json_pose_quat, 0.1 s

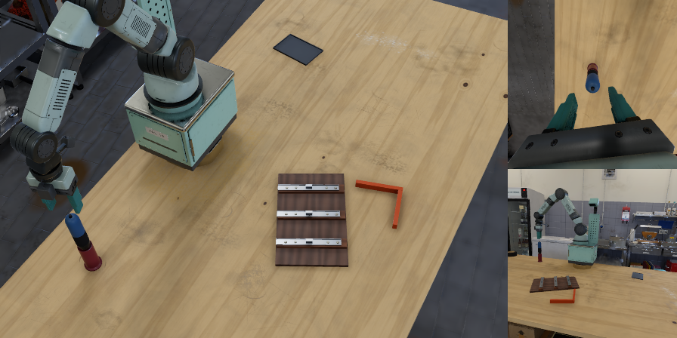R 1 -482 266, 0 0 -100, 94 35 0, 58. Camera 917 -1001 1465, -37 53 -77, 86 51 -6
{"arm": {"position": [0.001, -0.482, 0.266], "rotation": [0.001, 0.571, 0.821, 0.000], "gripper": 0.058}}

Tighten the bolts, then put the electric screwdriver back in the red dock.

{"arm": {"position": [0.001, -0.482, 0.275], "rotation": [0.001, 0.571, 0.821, 0.001]}}
